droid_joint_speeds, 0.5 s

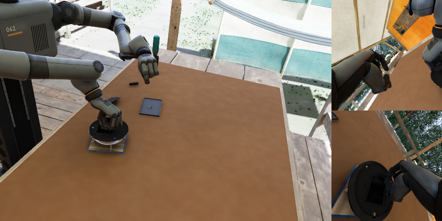R joints 87 45 -91 104 -135 70 -107, 546 -25 833, 13 -24 -96, 97 25 7, 0, tips 14 43 105, 24 48 107, 6 45 66, -13 42 59. L joints 23 76 -36 123 36 -9 32, 598 148 984, 53 -39 -75, -51 56 -65, 1, tips 17 -34 108, 25 -59 109, 6 -44 75, -13 -40 67. Torso joints 584. Base. Camera 1069 -657 1478, -36 76 -55, 87 49 10

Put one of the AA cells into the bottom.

[0.00, 0.06, 0.00, 0.02, 0.01, -0.03, -0.03, 1.00, 0.000, 0.000, 0.000, 0.000, 0.000, 0.000, 0.000, 0.000, 0.003, 0.000, 0.000, 0.000, 0.00, 0.00, 0.00, 0.00, 0.00, 0.00, 0.00, 0.99, 0.000, 0.000, 0.000, 0.000, 0.000, 0.000, 0.000, 0.000, 0.000, 0.000, 0.000, 0.000, 0.000, 0.000, 0.000, 0.000]
